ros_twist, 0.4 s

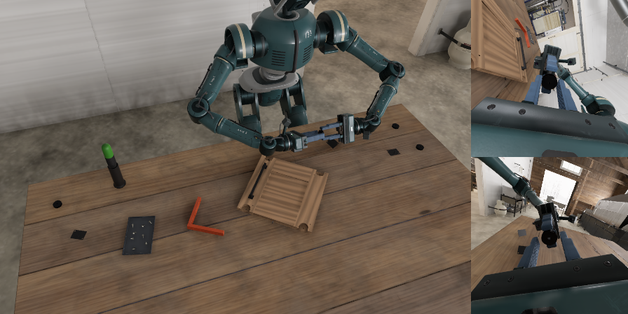R 449 -12 910, 0 100 0, 87 0 50, 42. L 449 14 911, -1 -100 1, -50 1 87, 30. Base. Camera 1299 -617 1847, -65 21 -73, 30 95 0

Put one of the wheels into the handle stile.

right_twist: {linear: {x: 0.001, y: 0.006, z: 0.000}, angular: {x: 0.00, y: 0.00, z: 0.00}}
right_gripper: {position: 0.028}
left_twist: {linear: {x: 0.000, y: 0.000, z: 0.000}, angular: {x: 0.00, y: 0.00, z: 0.00}}
left_gripper: {position: 0.026}
cmd_vel: {linear: {x: 0.000, y: 0.000}, angular: {z: 0.000}}
